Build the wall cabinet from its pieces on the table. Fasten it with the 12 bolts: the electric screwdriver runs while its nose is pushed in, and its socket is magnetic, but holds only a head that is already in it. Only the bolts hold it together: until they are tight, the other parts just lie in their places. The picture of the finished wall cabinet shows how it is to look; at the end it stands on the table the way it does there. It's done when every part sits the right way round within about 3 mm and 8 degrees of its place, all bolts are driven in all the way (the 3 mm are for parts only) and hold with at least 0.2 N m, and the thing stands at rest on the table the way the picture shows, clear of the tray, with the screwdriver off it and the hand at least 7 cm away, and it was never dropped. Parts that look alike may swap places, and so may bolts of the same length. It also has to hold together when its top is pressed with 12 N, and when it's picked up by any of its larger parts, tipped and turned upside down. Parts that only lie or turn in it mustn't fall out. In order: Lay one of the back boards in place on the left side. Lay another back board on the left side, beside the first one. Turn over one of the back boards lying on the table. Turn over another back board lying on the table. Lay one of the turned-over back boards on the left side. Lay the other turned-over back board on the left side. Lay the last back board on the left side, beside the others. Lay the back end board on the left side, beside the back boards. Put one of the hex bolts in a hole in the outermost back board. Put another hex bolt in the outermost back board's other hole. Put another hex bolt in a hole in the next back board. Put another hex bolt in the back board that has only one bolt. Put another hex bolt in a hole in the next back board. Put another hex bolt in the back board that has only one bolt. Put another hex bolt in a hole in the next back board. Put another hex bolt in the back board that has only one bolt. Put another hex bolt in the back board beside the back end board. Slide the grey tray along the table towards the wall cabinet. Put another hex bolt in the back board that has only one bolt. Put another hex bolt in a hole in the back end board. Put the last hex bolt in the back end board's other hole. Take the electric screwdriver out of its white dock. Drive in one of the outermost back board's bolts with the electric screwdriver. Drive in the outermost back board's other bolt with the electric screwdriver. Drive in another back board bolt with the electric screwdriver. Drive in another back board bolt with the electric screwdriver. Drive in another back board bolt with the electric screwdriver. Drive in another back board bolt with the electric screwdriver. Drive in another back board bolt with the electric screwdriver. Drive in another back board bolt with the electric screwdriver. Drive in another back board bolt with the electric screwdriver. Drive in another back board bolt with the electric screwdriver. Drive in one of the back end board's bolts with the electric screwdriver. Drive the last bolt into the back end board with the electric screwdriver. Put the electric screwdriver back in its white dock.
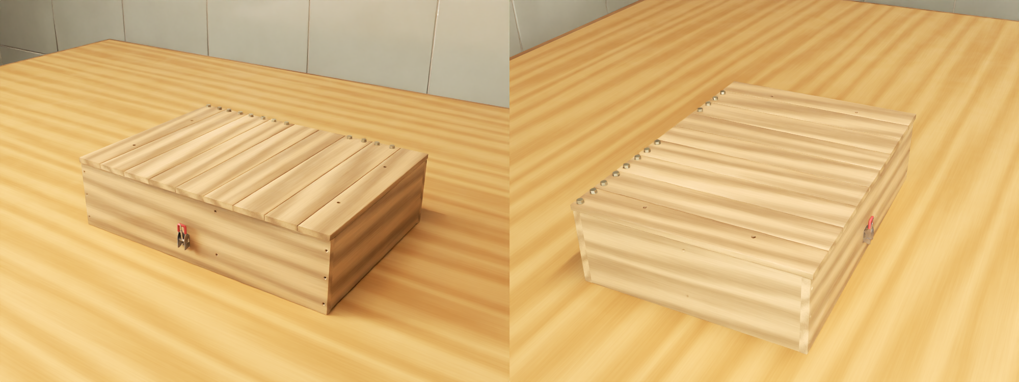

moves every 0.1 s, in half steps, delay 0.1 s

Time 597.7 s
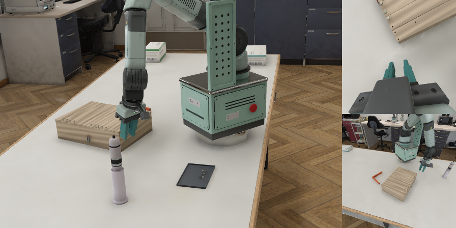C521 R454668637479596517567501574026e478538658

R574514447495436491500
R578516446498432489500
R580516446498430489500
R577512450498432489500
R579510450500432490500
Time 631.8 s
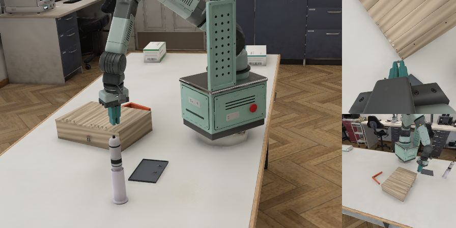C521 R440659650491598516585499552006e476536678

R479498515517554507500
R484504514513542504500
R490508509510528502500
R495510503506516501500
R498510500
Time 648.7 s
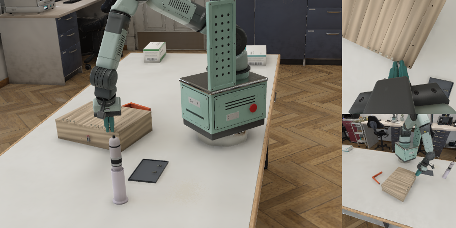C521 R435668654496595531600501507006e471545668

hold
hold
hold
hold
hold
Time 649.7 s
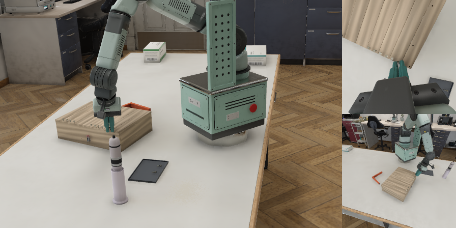C521 R435668654496595531600501507006e471545668

hold
hold
hold
hold
R500500500500500500515
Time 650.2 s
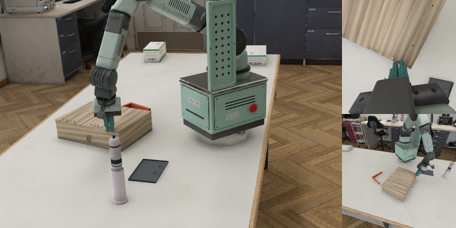C521 R435668654496595531600501507006e471545668

R500500500500500500504
hold
hold
hold
R500498500
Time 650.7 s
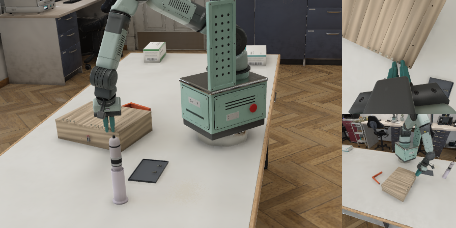C521 R435668654496595531600501507010e471545668

R500496500
R500492500
R502488500500498500518
R505486497496490499500
R510486491492480499500
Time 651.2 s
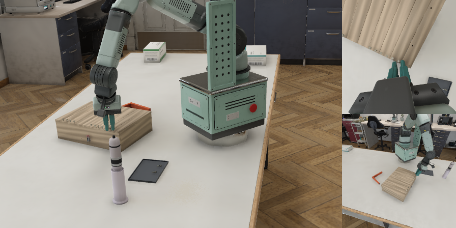C521 R435666654496595531600501509011e471544668

R517490485488464496500
R522498479487452496500
R524502480485446493500
R526504480483440491500
R526506480482438489500e495504554
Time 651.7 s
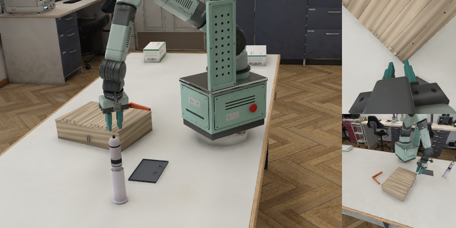C521 R440665650491598517589500546028e474539673

R526506478482434487500
R526506480485434483500
R528504478487434482500
R526504480489434480500
R524506480491432480500e475548551
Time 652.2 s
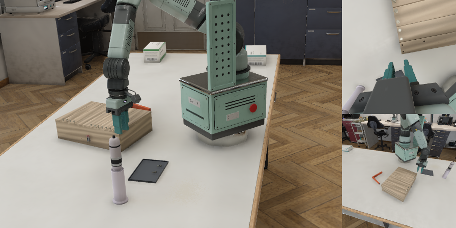C521 R448666644500600499546500589028e472542688

R524506480495434481500
R521504481497436479500
R519504481499438480500
R519506481502436478500e473552492
R519506481506432479500
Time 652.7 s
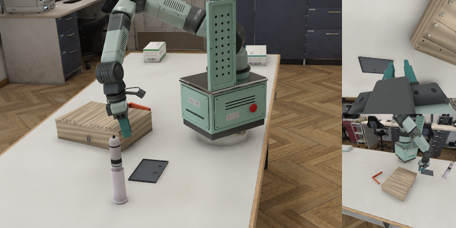C521 R453667639519598502488500599028e466554695

R519508483508432479500
R519506481509432481500
R518506479511434482500e481538440
R516504478515436484500
R516504478514438486500
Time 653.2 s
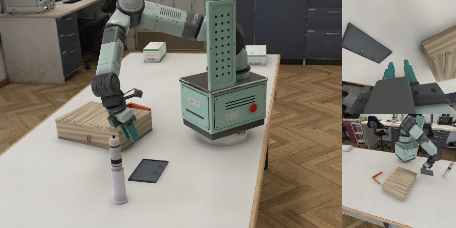C521 R457669634529593523437500578028e460566684

R516504476516436488500
R516506476520434491500e501524417
R514506476521434493500
R514504474521432493500
R515502472521434497500
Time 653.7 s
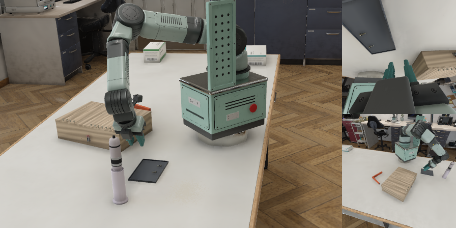C521 R462670627513583554403500523028e460572663

R515504470522432500500
R513506472522436504500e525512423
R515506470519438505500
R515506472519438507500
R515504468519434509500
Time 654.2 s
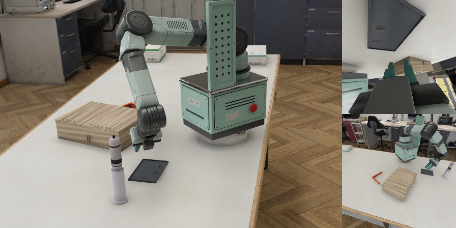C521 R465671620479572566405499470028e466575641

R517506468518434513500e539506434
R520508467516434515500
R520508467514432514500
R517506468512436516500
R517510472510446516500e536518455
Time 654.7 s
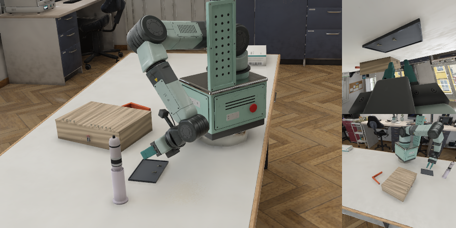C521 R470673611431556546445499417028e477576623

R516518478506458513500
R512524488505472509500
R508526491503482505500
R503522496502490502500
R502516498
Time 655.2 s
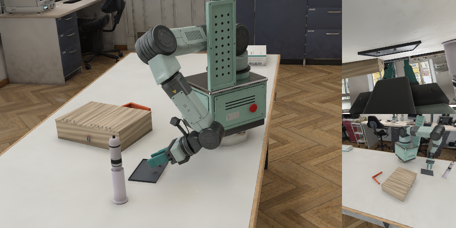C521 R473678606415547525472500404028e484582614

R500508500
hold
hold
R500500500
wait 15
R500500500500500500485
R502504500e493508505
R502508502
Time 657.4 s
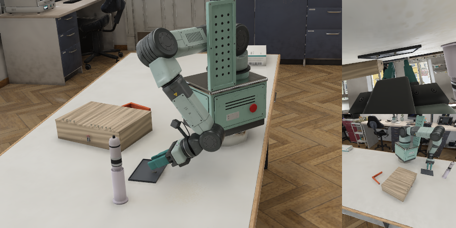C521 R474680606415547524473500404028e484584613

R503514505498502500500e491520505
R505518505
R506518503
R506516501
R502514500
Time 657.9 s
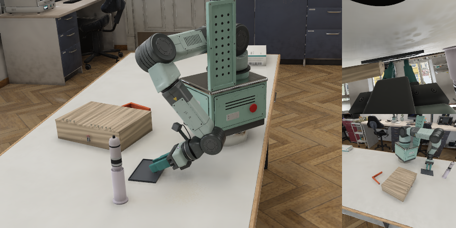C521 R475683607415547525472499404022e483589614

R500510502
hold
R500502500
hold
hold
hold
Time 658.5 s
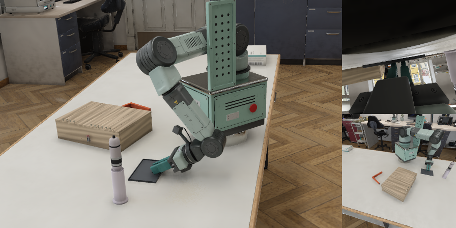C521 R475686607415547524472499404013e483591613

hold
hold
hold
hold
R500500500500500502500
hold
R500502500500500502500
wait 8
R500500500500500500487
hold
hold
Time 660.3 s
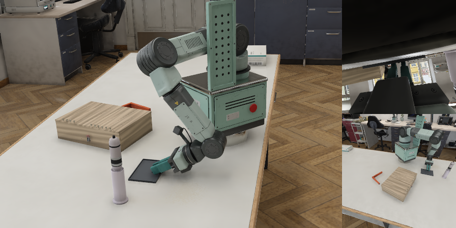C521 R475686607415546524472499404013e484591613

hold
hold
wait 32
R498498500
R498494500
R500490500
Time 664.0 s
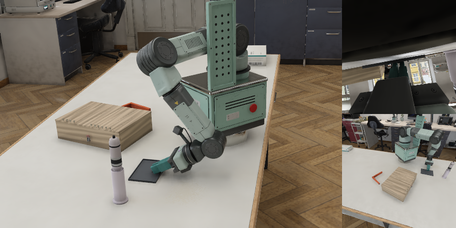C521 R475685607415546524472499404006e484591613

R500484502
R500470502
R500456502
R498444502500506500500e505440505
R497438504499516496500e509426508
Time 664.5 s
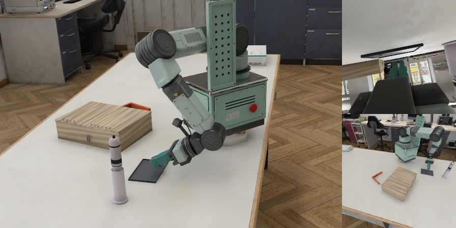C521 R475678608415546525472499404006e483585614

R495444507495528491500
R488458512494542489500
R481474517492554485500
R480488521488562484500
R478492525486568484500
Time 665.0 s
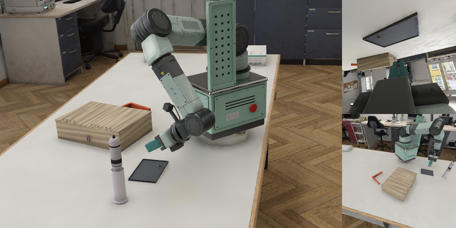C521 R471666611433556549440498420006e481570621

R475494526484568485500e455498564
R476494524482564487500
R478496525482562489500
R480494523481562493500
R480494525481566495500
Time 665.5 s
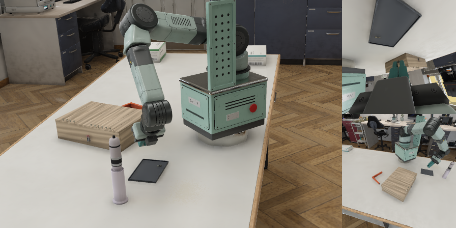C521 R466665617477571567405499468006e470569637

R481494527478568496500e467496578
R481496527478568500500
R481496529479566503500
R481496527479564505500
R481494527479566507500e488484587
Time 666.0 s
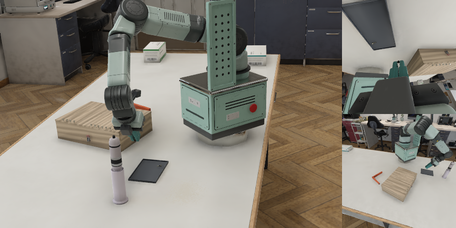C521 R461664624513582555403499524006e463567656

R481494527480568509500
R484494526484564512500
R484492524486562514500
R484492524485562516500e512470573
R484492524487564518500
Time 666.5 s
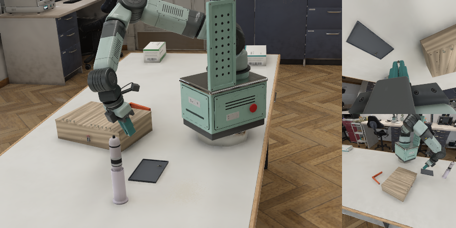C521 R456662631529592527434499575006e462560678

R486494526489566518500
R486496526493568519500
R484498526494568521500
R480496523496566522500e529456519
R481496519501564520500
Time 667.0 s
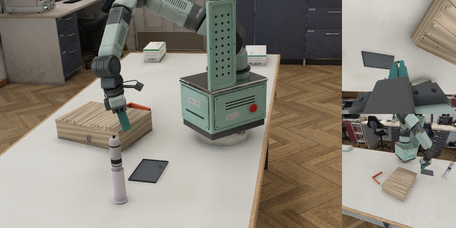C521 R452661638518598500495500600006e468549691

R483496517503562521500
R485496518505562521500
R485496520507564519500
R483496519509566518500e527464446
R481494519513566518500
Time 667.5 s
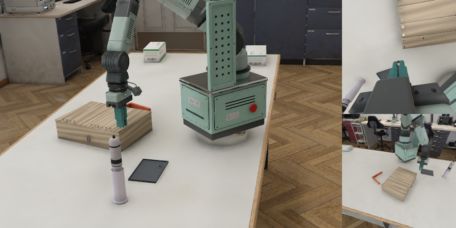C521 R448660643501600498547501588006e476537685

R478494521515568517500
R478496521516566515500
R478496521518566513500e507500446
R478496521520566511500
R481500519519558507500
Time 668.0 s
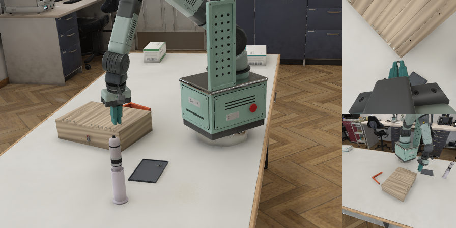C521 R442658649490598518592502540006e481532669

R483504515515546505500
R488508512512532502500
R493510507508522501500
R497510504504512501500
R498508502
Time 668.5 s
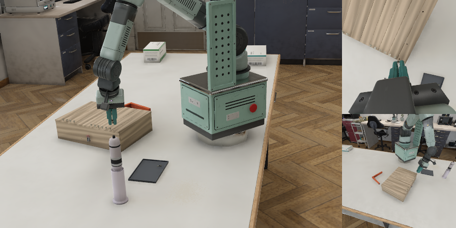C521 R438660652495595531600502508006e478536661

hold
hold
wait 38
R500504500
R500510500
R502516500498500500500
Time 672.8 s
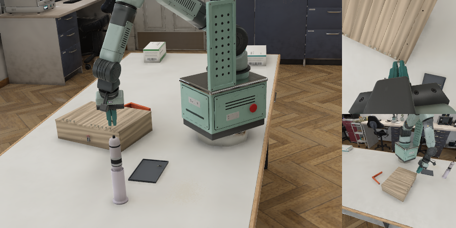C521 R438661652495595531600502507006e478537661

R502520500
R502518502
R500516500
R500510498
hold
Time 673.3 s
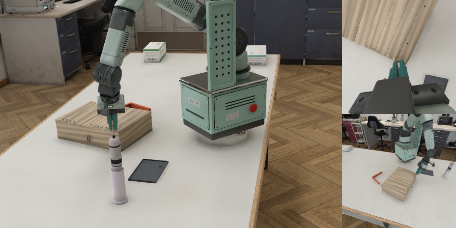C521 R438666652496595531600502507006e476540660

hold
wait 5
R500502502
R500504502502500502500
R500506500
R500506498
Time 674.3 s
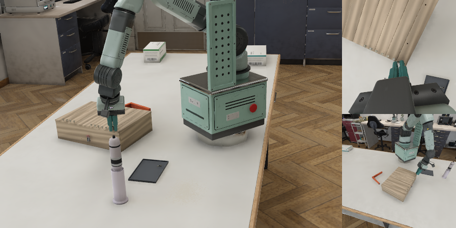C521 R438666652495595531600502507006e476541659

hold
R500504500
R500504500
R500504500
hold
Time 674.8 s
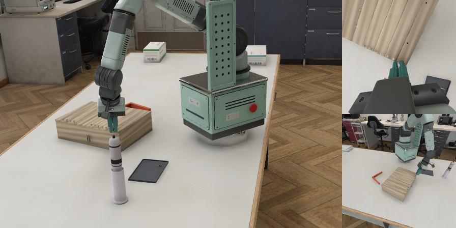C521 R439667652495595531600503507006e475541658

hold
hold
hold
hold
hold
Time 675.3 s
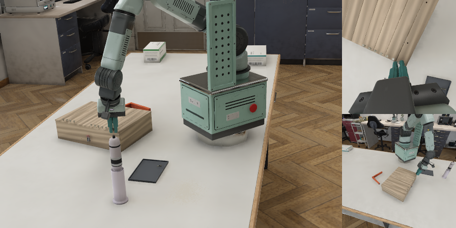C521 R439668652495595531600503507006e475542658

hold
hold
hold
hold
hold
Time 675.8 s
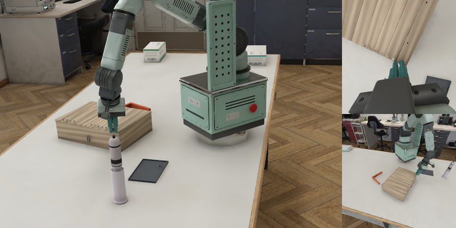C521 R439668652495595531600503507006e475542658

hold
hold
hold
hold
hold
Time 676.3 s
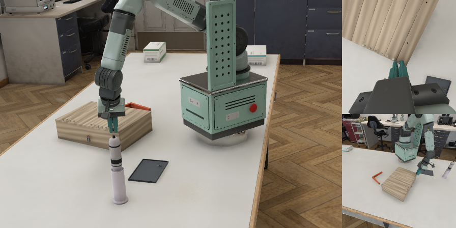C521 R439668652495595531600503507006e475542658

hold
hold
hold
hold
hold
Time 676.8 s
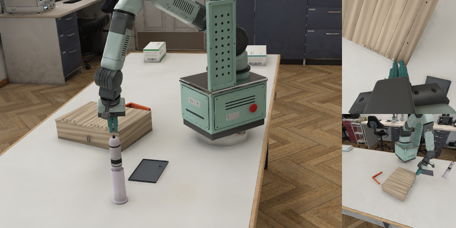C521 R439668652495595531600503507006e475542658

hold
hold
hold
hold
hold
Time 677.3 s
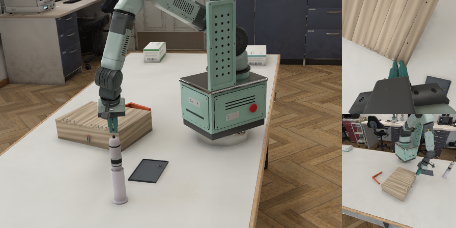C521 R439668652495595531600503507006e475542658

hold
hold
hold
hold
hold
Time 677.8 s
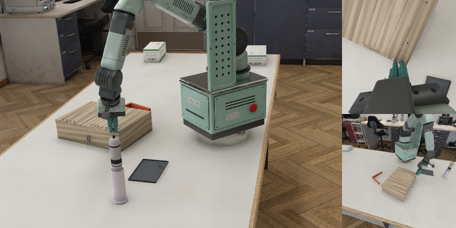C521 R439668652495595531600503507006e475542658

hold
hold
hold
hold
hold
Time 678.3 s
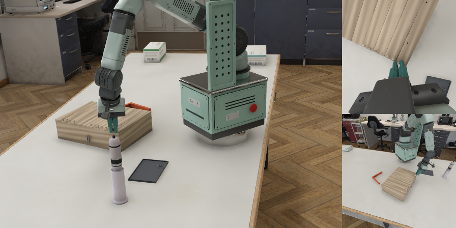C521 R439668652495595531600503507006e475542658

hold
hold
hold
hold
hold
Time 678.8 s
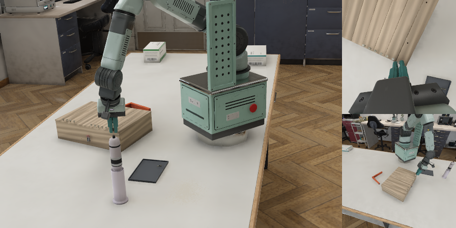C521 R439668652495595531600503507006e475542658

hold
R500500500500500500514
R500500500500500500504
hold
hold
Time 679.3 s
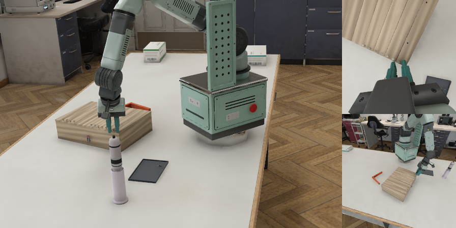C521 R439668652495595531600503507020e475542658

hold
R500498500
R500494500
R500490500
R500488500498496500518
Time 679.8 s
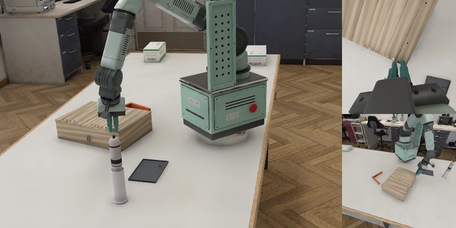C521 R439667652495595531600503507010e475541658

R504486499496488499500
R511488494494478499500
R520494489488462496500
R525498484485448493500
R529504483481440491500e503484543
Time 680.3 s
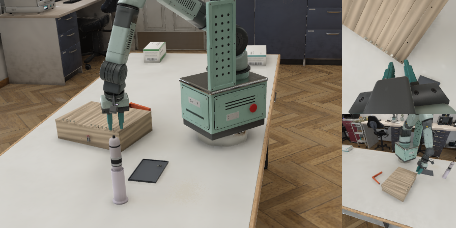C521 R441664651491596525597503523028e478537661

R529506483481436491500
R527506484484436489500
R527504484484438487500
R527504486485436483500e478520584
R527504486487434482500
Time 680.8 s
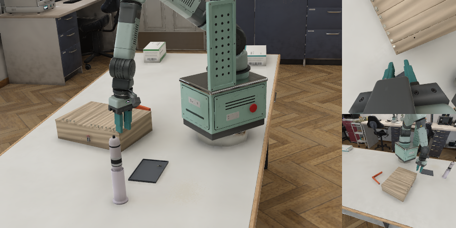C521 R448666646492600504569502572028e477535673

R525504486491432480500
R525504486493432479500
R524506488495432479500
R524508490498432477500e471556540
R522508489500434478500
